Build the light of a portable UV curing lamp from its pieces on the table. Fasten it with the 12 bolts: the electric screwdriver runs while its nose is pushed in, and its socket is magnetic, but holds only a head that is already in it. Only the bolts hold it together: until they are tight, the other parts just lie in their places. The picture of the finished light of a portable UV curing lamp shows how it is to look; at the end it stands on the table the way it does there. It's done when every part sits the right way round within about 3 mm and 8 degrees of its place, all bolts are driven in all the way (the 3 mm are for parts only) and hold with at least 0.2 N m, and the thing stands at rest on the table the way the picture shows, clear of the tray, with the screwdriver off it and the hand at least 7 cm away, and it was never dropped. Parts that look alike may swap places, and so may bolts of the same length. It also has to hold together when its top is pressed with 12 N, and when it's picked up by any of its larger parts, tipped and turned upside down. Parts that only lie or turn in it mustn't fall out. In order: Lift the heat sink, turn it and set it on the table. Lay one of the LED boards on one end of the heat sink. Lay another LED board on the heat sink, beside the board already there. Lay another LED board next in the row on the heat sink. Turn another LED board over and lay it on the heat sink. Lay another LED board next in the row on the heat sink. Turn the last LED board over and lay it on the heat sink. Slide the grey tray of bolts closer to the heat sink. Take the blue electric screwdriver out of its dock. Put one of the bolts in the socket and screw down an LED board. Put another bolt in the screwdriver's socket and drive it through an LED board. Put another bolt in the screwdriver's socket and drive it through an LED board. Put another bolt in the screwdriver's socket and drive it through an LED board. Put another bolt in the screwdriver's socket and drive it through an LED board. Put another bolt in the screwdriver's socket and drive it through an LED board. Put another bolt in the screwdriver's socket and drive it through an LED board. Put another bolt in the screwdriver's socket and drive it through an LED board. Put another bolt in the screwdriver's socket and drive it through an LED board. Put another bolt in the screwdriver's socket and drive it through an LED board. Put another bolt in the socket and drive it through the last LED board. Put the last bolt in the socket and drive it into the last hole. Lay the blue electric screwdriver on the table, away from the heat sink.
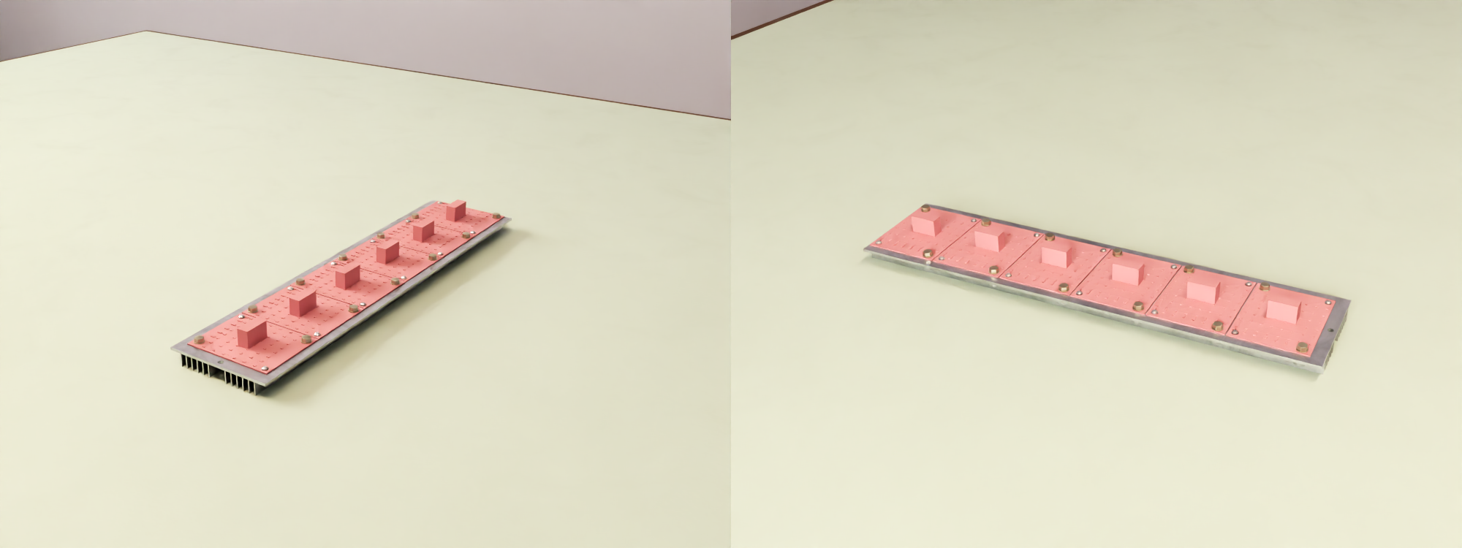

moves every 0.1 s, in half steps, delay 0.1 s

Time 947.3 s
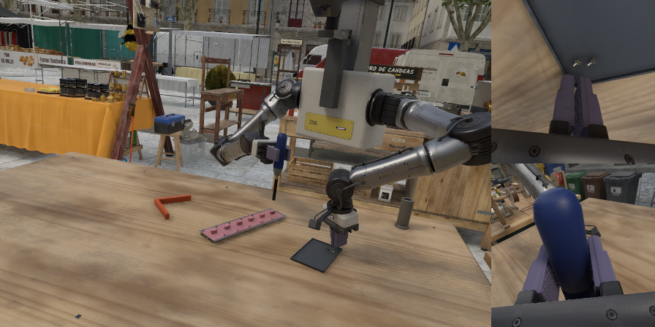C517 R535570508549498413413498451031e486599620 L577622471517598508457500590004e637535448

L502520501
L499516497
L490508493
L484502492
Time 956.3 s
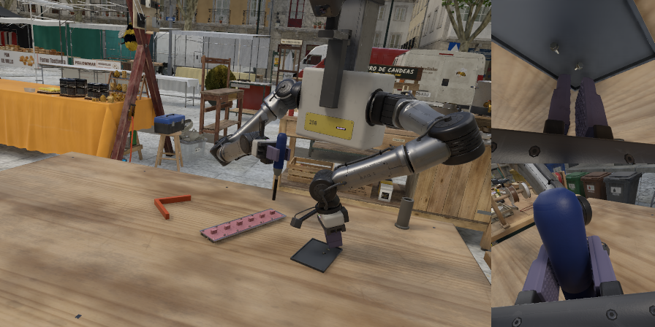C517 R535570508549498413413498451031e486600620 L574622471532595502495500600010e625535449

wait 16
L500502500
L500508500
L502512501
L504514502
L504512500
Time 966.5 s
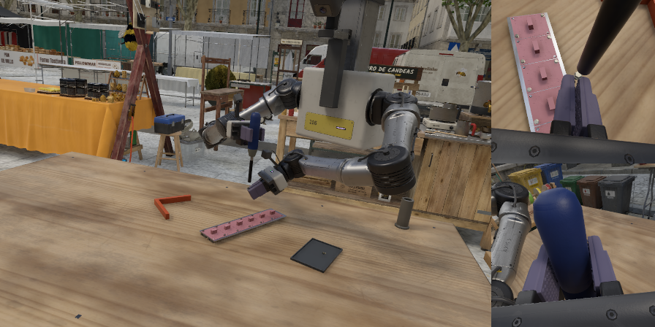C517 R513555506549498413413500451031e472582621 L513605510421556473468501595003e597561460

R495518504e501504512
R498518499
R501514498
R501510498 L499500497500500504500
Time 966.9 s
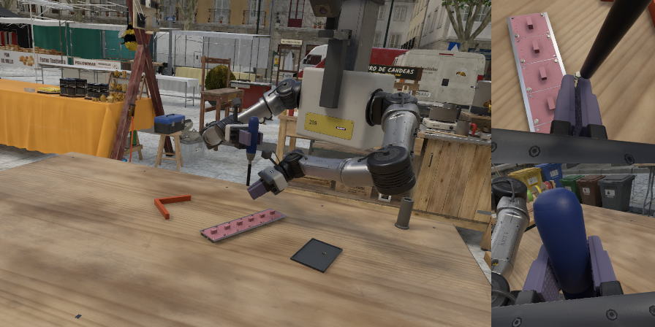C517 R512559507548498413413500452031e472584623 L513605511421556474468501595003e597561460

R500506500 L496500498496500516500
R498506499 L494500499491500527500
L494500499489500530500
R500504500 L494498499489500530500
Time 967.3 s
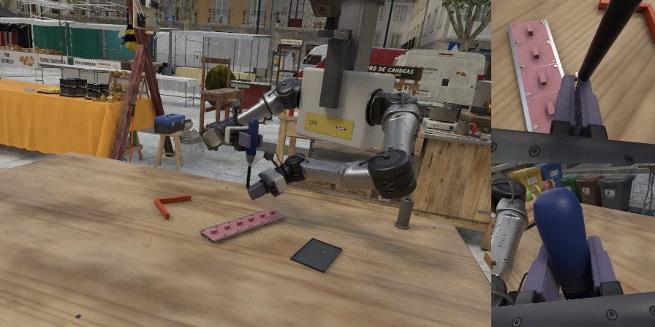C517 R512560506549498413413500451031e473584624 L512605510416547472468500595003e599565461

R500504500 L495496497491500531500
L495496497490500533500
R500504500 L495496497490500533500
L494496499490500533500
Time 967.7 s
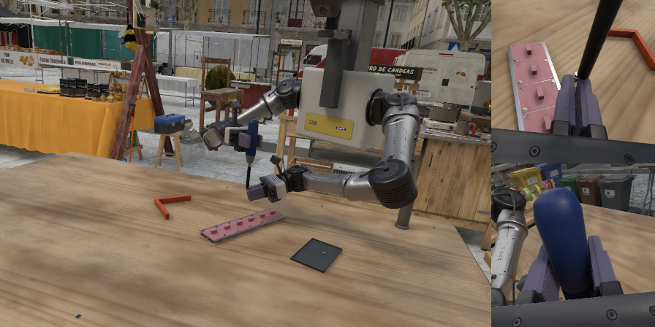C517 R512561506548498413413500452031e473585624 L511606510408526469468501595003e602572463

R500504500 L495496497491500531500e502522513
L495496497491500527500
L496496498494500515500
R498506499
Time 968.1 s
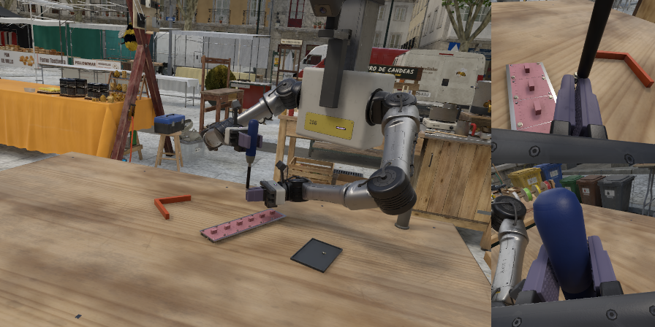C517 R512561506548497413413500452031e473585624 L510605509405504468468501595003e603577465

L500496500499500502500
R498502499
R500494500
R500490500
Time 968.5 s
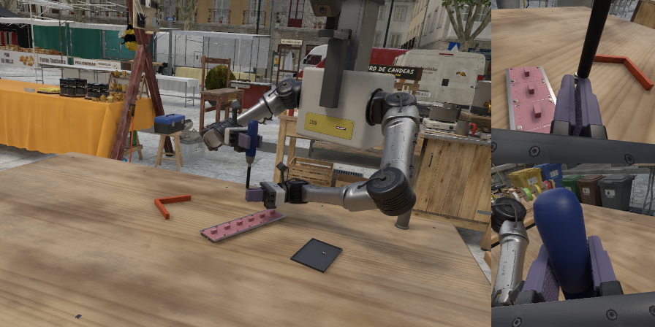C517 R512561506549498413413500451031e473585624 L510606509405502468468501595003e603577466

R500488500
R500488500
R500490500
hold
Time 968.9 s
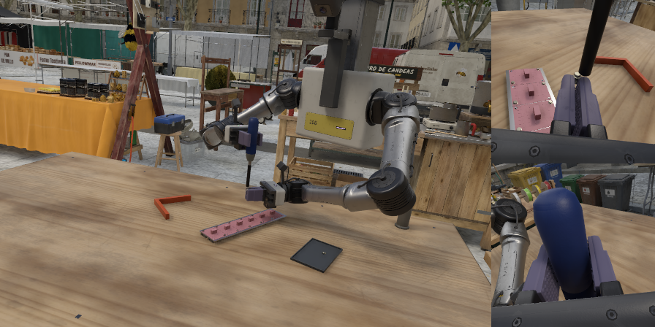C517 R512559506549498413413500451031e472583623 L510605509405501468468501595003e603577466

hold
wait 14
R501500498
R501504494
R500508491
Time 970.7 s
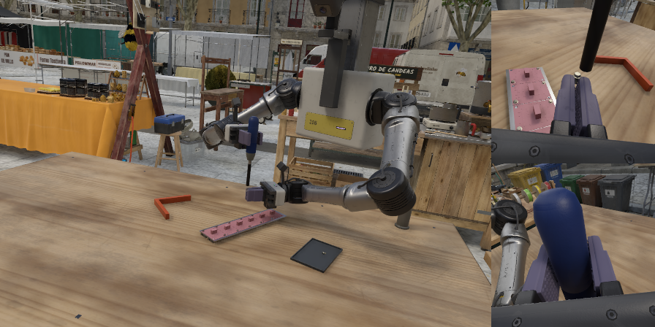C517 R512558506549498413413500451031e472583623 L510605509405501468468501595003e603577466

R499510493
R501508498
R502504501
hold
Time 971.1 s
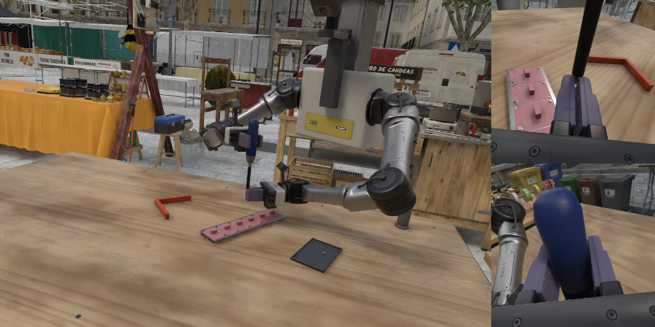C517 R512560505548498413413500452031e473584622 L510605509405502468468501595003e603577466

R499500502
R497500501
R496500500
R496500498
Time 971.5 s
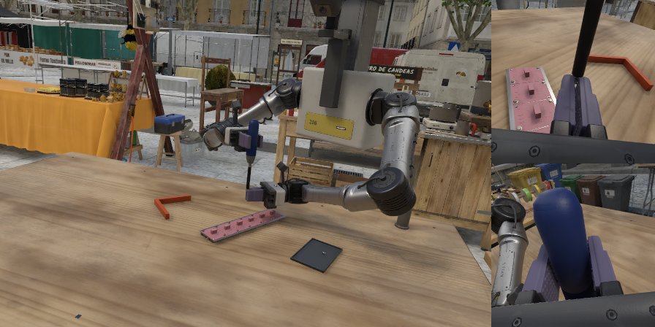C517 R512560505548498413413500452031e473585622 L510605509405502468468501595003e603577466

R499500497
R502500496
R503500499 L500498500
R504502502
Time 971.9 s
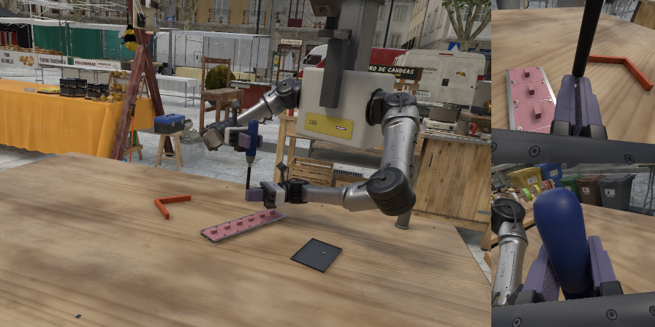C517 R512560505548498413413500451031e473584622 L510605509405502468468501595003e603577466

R499504502
R497508501
R498510499
R500512500
